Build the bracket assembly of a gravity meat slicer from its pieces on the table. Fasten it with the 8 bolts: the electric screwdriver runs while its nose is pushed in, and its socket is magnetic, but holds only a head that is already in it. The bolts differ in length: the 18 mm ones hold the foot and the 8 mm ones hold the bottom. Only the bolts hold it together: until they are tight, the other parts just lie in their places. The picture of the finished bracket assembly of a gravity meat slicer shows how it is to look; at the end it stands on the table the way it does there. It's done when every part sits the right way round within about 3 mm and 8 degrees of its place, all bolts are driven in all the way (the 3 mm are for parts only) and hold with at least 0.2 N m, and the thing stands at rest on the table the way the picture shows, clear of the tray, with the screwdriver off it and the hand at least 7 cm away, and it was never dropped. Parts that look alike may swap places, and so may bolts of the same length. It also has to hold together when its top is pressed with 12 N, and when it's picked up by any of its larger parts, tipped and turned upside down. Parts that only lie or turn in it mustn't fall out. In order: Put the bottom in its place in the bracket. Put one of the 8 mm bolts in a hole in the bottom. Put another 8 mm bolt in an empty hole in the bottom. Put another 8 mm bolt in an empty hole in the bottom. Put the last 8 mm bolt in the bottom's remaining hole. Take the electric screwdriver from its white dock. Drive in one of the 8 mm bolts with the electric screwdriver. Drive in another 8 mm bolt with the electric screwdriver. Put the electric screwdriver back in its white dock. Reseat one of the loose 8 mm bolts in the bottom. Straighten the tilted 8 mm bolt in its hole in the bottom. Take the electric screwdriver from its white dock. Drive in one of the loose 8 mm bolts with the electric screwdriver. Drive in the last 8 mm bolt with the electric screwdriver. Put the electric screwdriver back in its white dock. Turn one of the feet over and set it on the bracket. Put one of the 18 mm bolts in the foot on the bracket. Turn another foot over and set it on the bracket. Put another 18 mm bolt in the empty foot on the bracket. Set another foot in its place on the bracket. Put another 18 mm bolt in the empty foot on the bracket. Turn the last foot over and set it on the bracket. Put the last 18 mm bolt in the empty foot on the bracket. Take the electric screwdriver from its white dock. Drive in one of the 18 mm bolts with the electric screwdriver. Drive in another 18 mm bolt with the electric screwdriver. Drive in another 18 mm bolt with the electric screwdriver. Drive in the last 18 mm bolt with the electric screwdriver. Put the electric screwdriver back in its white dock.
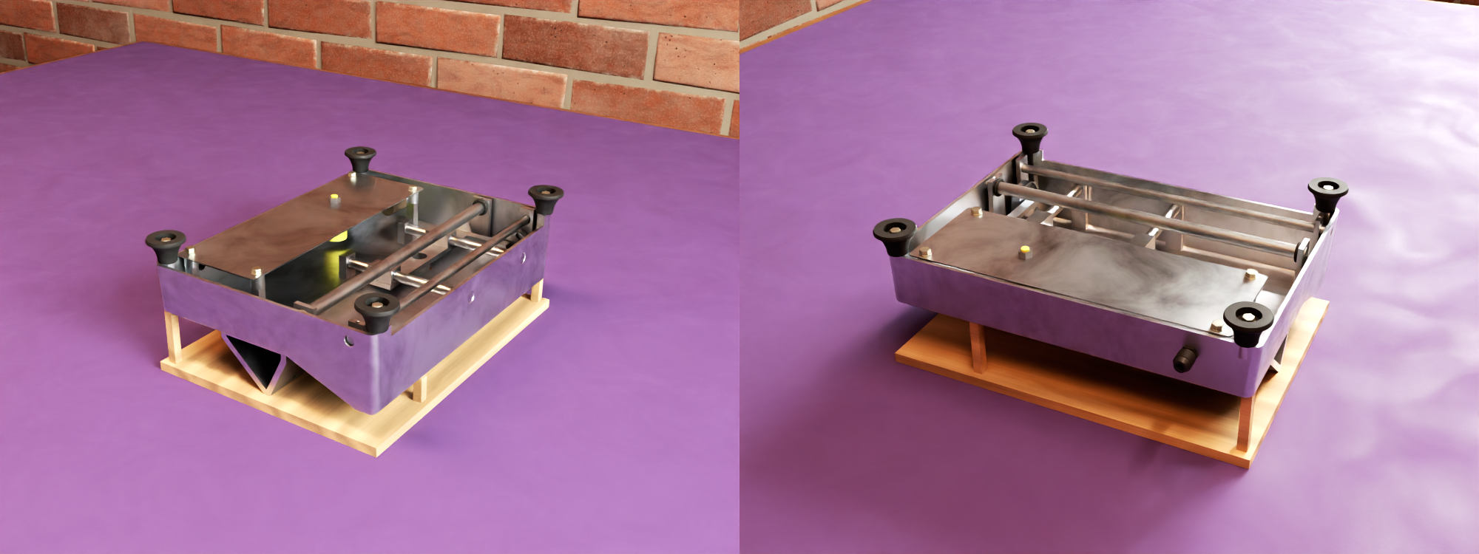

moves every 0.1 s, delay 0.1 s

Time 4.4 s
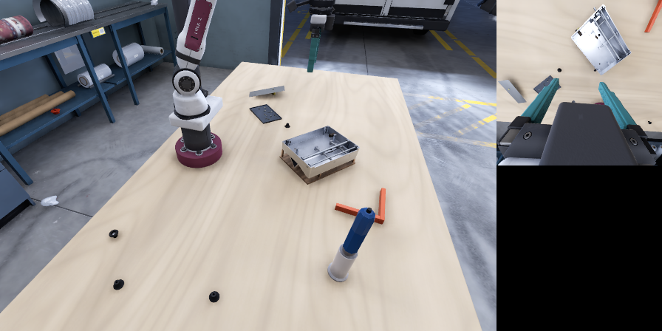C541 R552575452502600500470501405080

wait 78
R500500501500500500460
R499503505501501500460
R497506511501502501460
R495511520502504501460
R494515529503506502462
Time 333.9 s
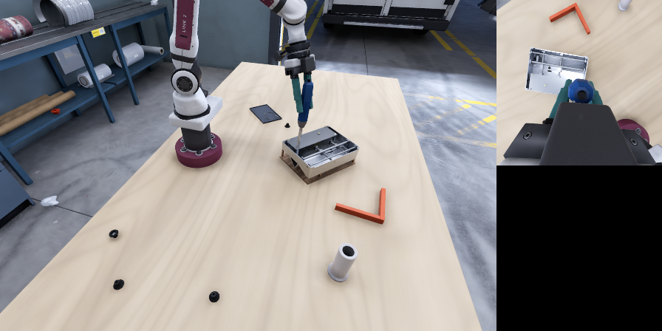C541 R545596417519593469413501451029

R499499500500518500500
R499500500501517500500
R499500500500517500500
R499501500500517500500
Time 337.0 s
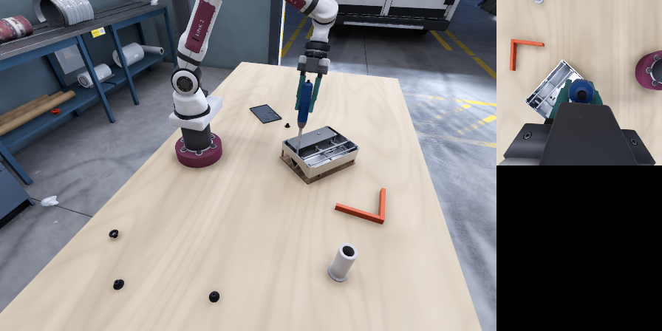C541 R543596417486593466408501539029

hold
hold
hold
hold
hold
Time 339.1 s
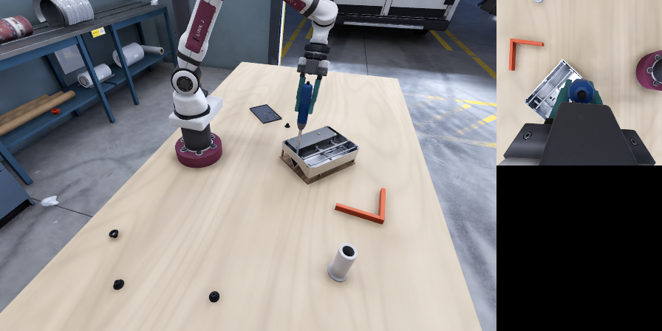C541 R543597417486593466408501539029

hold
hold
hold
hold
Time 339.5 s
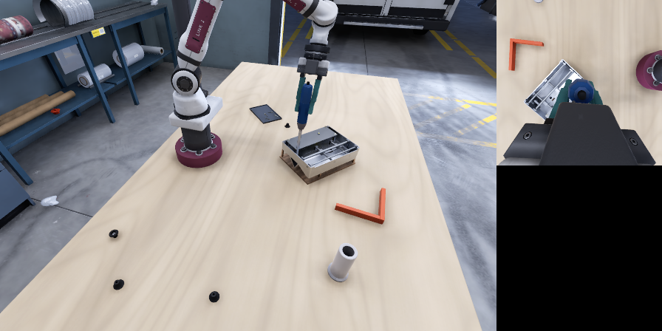C541 R543597417486593466408501539029

R500503500
hold
hold
hold
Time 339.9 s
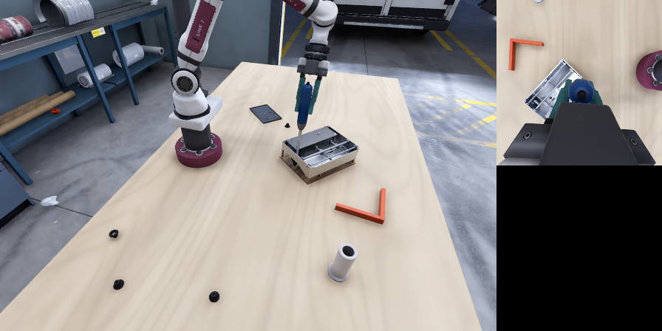C541 R543597417486593466408501539029

hold
R500503500
hold
hold
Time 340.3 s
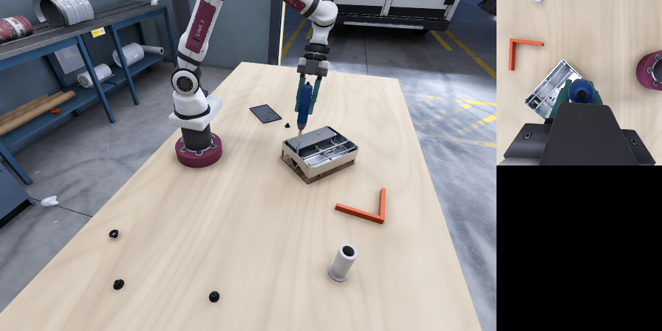C541 R543597417486593466408501539029

hold
hold
hold
hold
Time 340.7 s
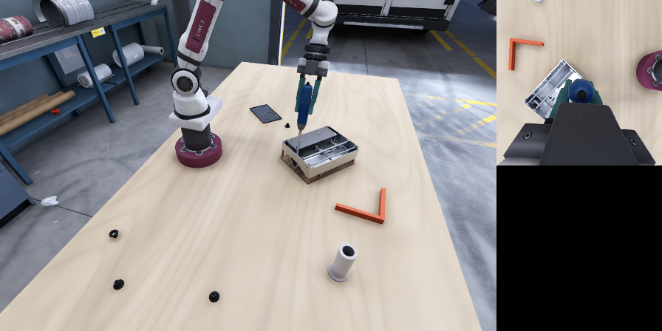C541 R543597417487593465408501538029

hold
hold
R500503500
hold
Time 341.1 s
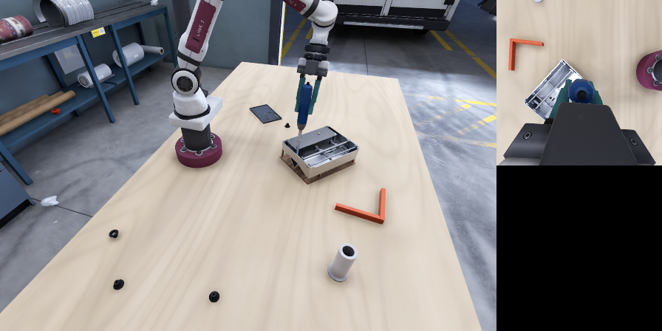C541 R543597417486593465408501539029

hold
hold
hold
hold
hold
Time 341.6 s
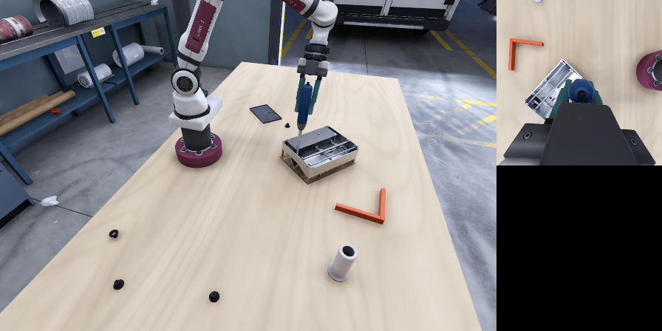C541 R543598417486593465408501539029

hold
hold
R500500500501498499500
R500497500501496499500
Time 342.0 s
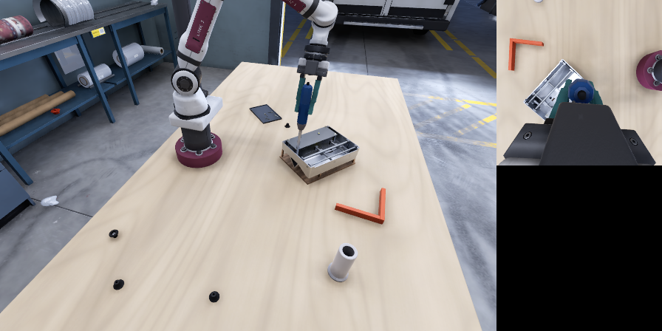C541 R543598417486593465408501539029

R500493500
R500491500501498500500
R501491500
hold
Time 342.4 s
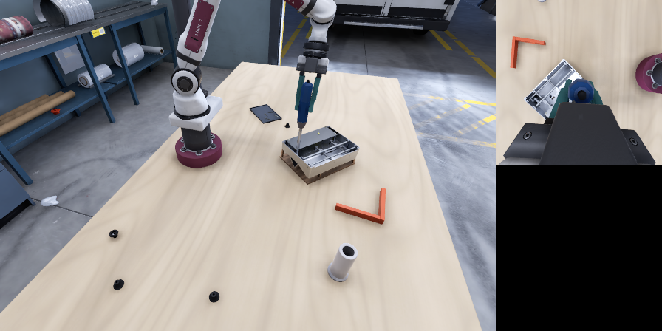C541 R543595417488593466406501535029

hold
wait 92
R499498501
R499492502
R498487504499498500500
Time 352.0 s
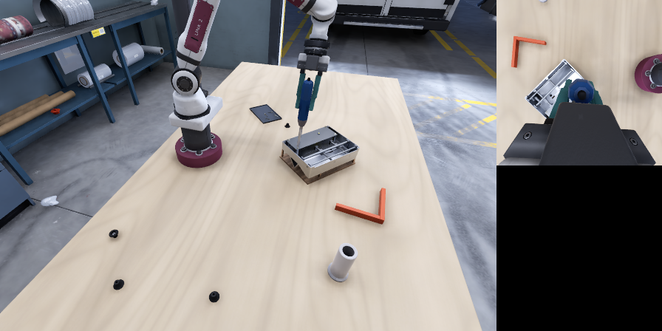C541 R543594417488593466406501535029

R495489510499493500500
R491494516500489500500
R490496517500489500500
R492497515500491501500
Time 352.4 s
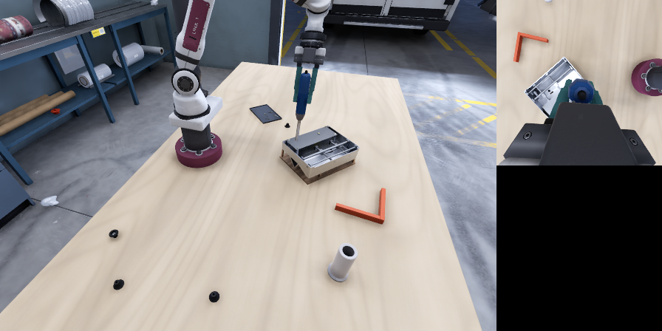C541 R541590421492593464403502526029

R494499511500493501500
R495500507501495500500
R496500505501497500500
R497499504500498500500
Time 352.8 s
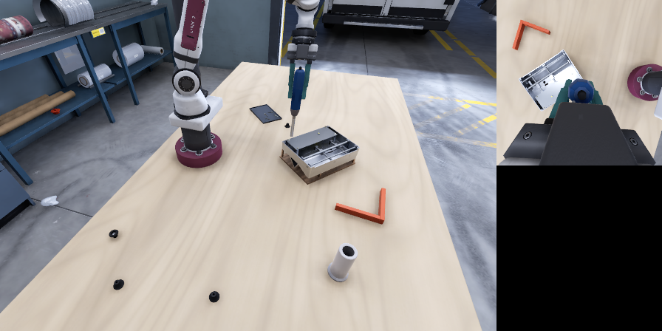C541 R538590426496593464401502515029

R498499503500498500500
R498500502
R499501501
R500501500
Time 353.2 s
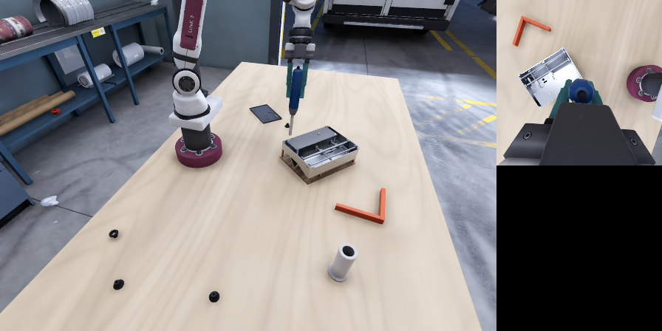C541 R537590427497593464401501513029

R500501500
R500501500
hold
hold
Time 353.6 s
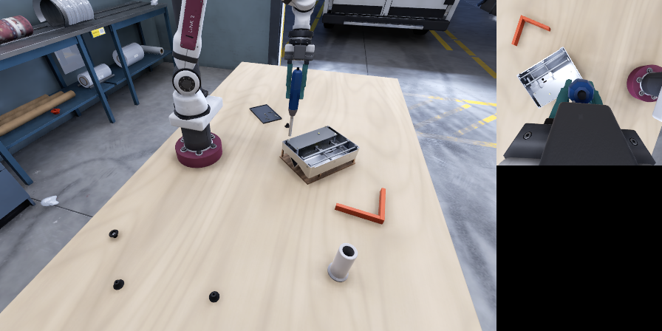C541 R537591427497593464401502513029

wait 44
R500500499
R500501498
R501502498
R501502498
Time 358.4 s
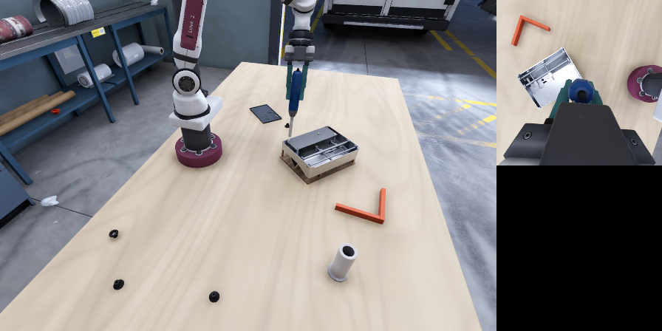C541 R537592427497593464401501513029

R501502498
R500502498
R500502499
R500502500
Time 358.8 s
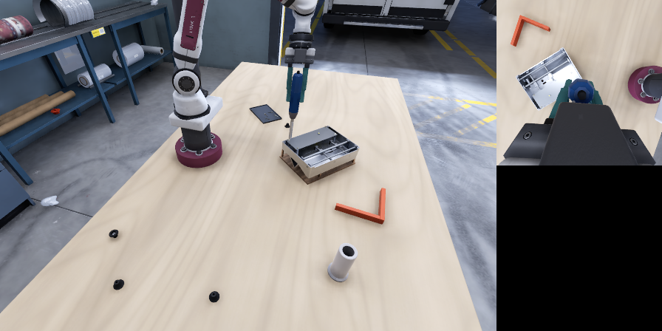C541 R537593426497593464401501513029

R500503500
R500503500
R500503500
R500503500
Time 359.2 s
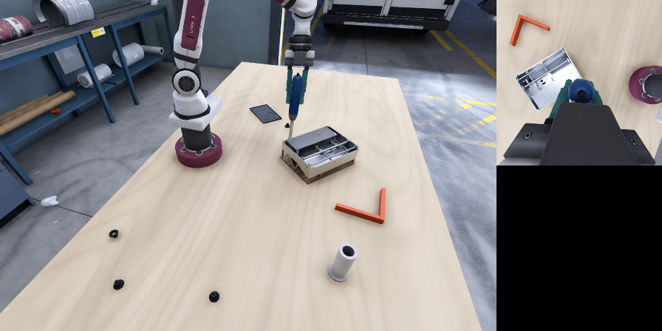C541 R537594426497593464401501513029

R500504500
R500503500
R500502500
hold
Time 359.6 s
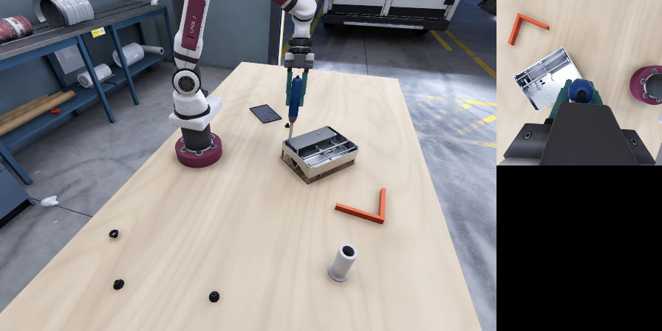C541 R537596426497593464401501513029

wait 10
R500499501
hold
R501498501
R501498501
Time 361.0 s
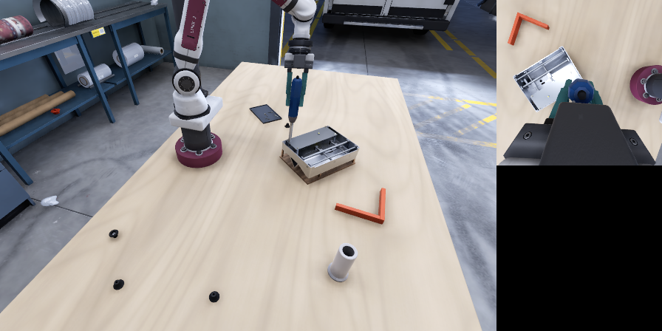C541 R537596426497593464401501513029

R500498501
hold
R500499501
R500499501
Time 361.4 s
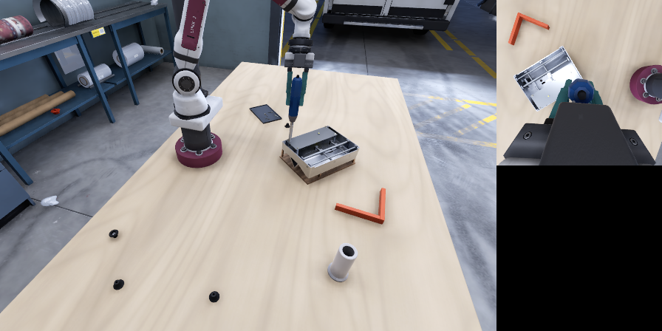C541 R538596426497593464401501513029

hold
hold
hold
hold
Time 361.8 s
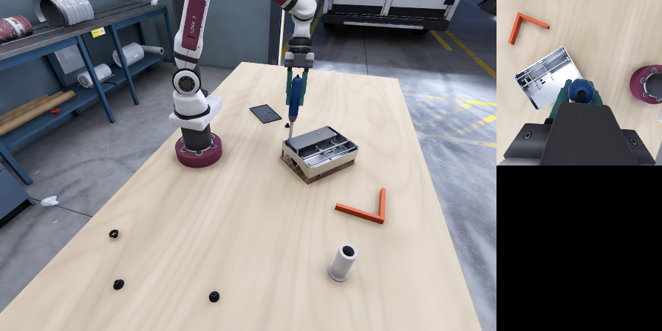C541 R538596426497593464401501513029

hold
hold
hold
hold
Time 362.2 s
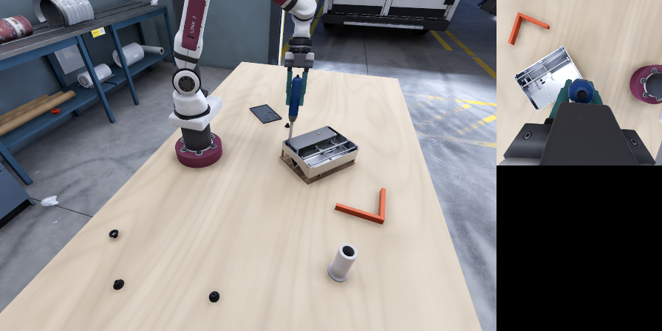C541 R538596426497593464401501513029

hold
hold
hold
hold
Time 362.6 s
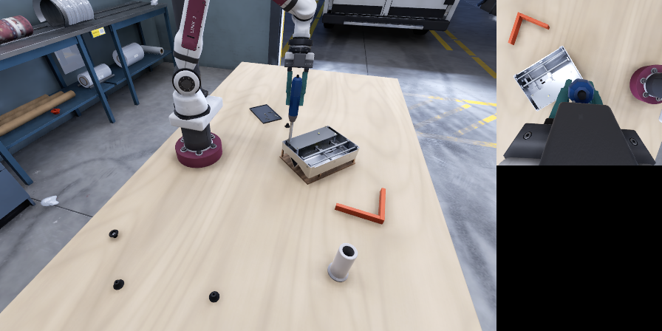C541 R538596426497593464401501513029

hold
hold
hold
hold
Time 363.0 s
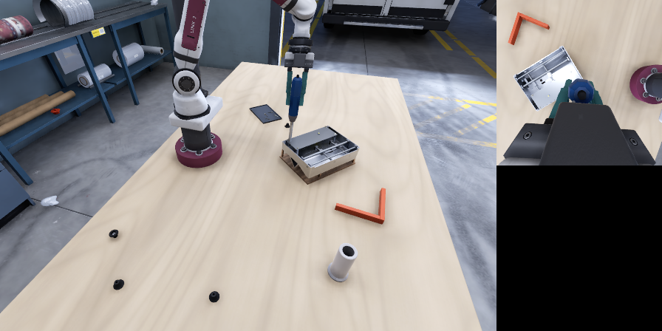C541 R538596426497593464401501513029

hold
hold
hold
hold
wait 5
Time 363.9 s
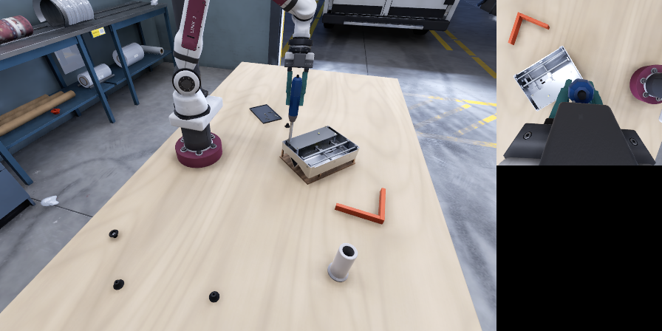C541 R538596426497593464401501513029

hold
hold
hold
hold
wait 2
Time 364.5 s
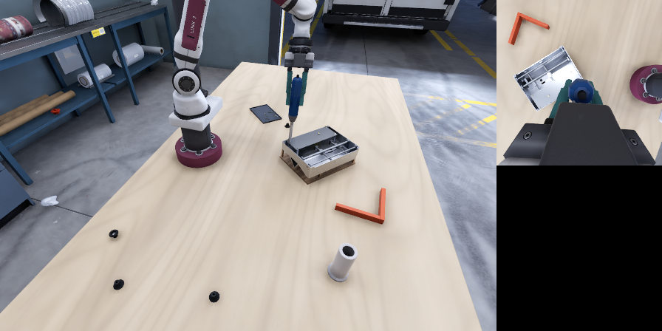C541 R538596426497593464401501513029

hold
hold
hold
hold
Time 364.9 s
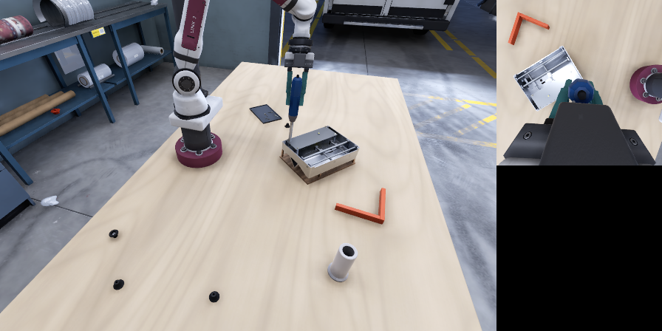C541 R538596426497593464401501513029

hold
hold
hold
hold
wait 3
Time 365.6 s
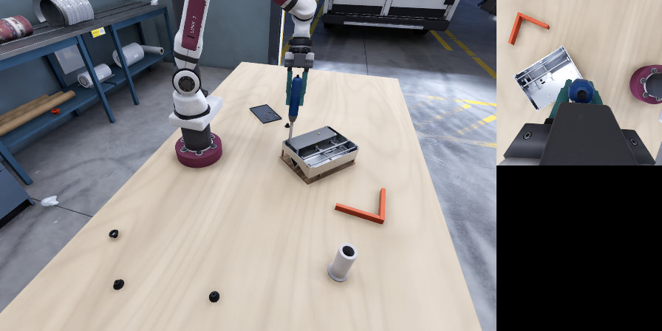C541 R538596426497593464401501513029

hold
hold
hold
hold
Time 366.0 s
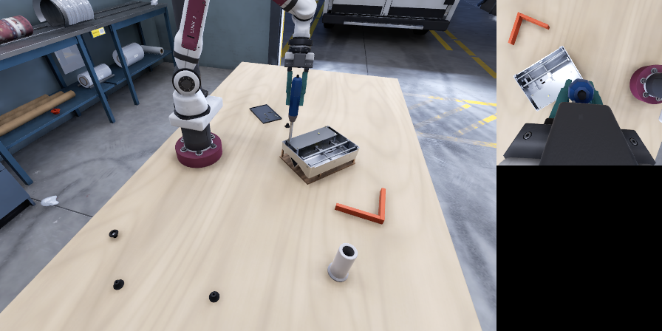C541 R538596426497593464401501513029

R500498501
R500497501
R500497500
R500497500
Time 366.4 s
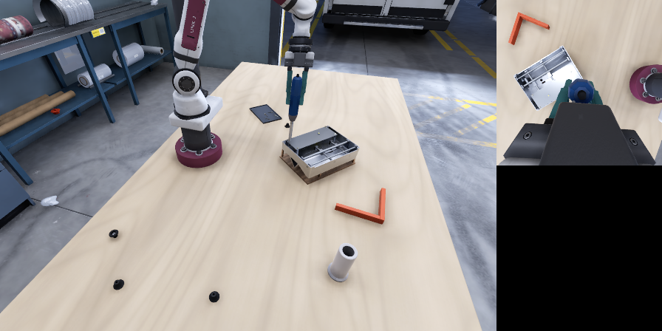C541 R538595427497593464401501513029

R500497500
R500497500
hold
hold
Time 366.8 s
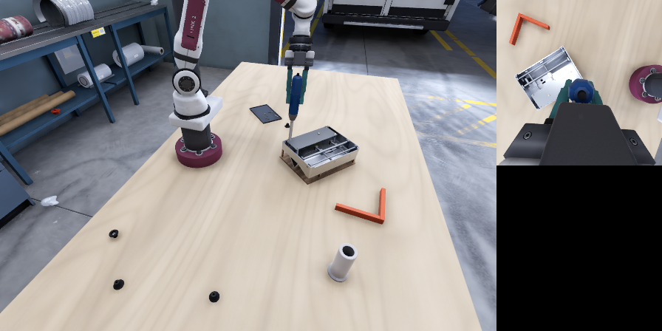C541 R538595427497593464401501513029

hold
hold
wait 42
R501499502
R503499505
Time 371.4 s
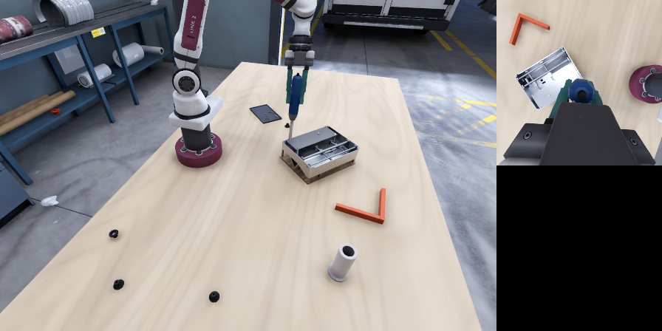C541 R538595427497593464401501513029

R504500506
R505500506
R504500505
R502500503
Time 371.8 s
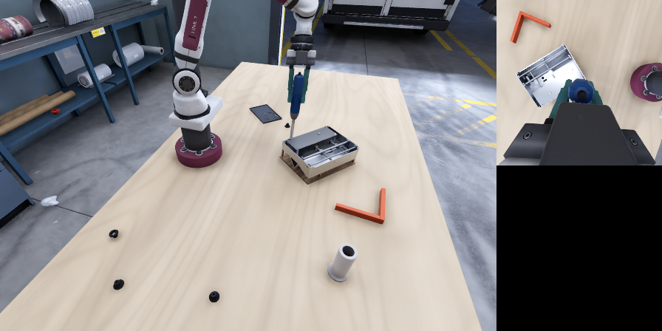C541 R539595429497593464401501513029

R501500502500499500500
R501500501
R501500500
R500501500
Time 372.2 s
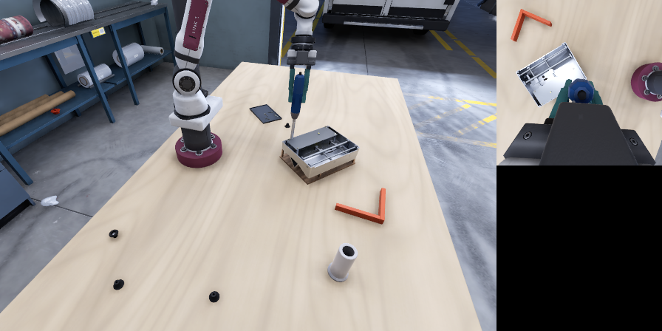C541 R540595430497593464401501512029

hold
hold
R500500500
R500501500
hold
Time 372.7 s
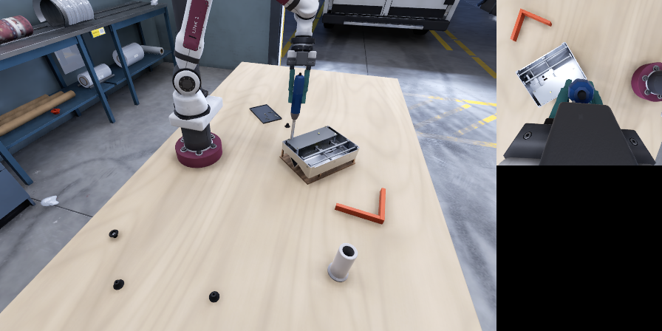C541 R540596430497593464401501512029

hold
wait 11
R500499501499500500500
hold
hold
